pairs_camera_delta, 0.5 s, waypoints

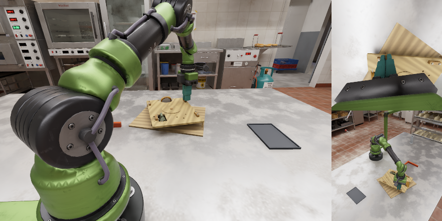R 99 -62 731, 2 91 42, 45 37 -81, 5. Camera 314, -1 -90 -43

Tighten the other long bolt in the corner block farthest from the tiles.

position x=+0 y=+1 z=-3 rotation rx=+0.9 ry=+30.8 rz=+14.4 grip=+1
